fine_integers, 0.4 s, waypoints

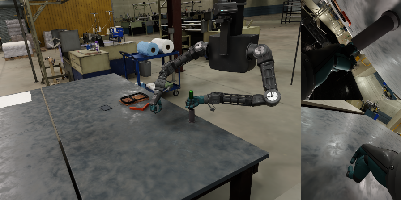R 606 -239 76, -1 18 -98, 100 6 0, 2, tips 18 35 106, 19 59 108, 6 44 74, -10 41 65. L 509 -47 150, 100 -4 -2, 4 100 4, 0, tips 35 -65 103, 20 -39 66, 5 -38 65, -10 -35 59. Base. Camera 1658 855 772, -63 -69 -36, -72 69 -8
60585,-23864,7630,-20645,-21838,-1794,207,1794,3453,10636,1856,5937,10786,609,4383,7410,-973,4062,6548,50890,-4683,15006,681,15943,11,0,3497,-6462,10254,2013,-3884,6571,540,-3775,6501,-990,-3542,5861,0,0,0

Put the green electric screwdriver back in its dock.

60663,-23849,7647,-20645,-21840,-1796,227,1785,3461,10635,1832,5963,10777,603,4393,7431,-976,4080,6540,51034,-4822,14606,671,15994,4,0,3449,-6357,10328,2107,-4716,5740,483,-4835,6015,-1029,-4364,5328,24,-7,-3
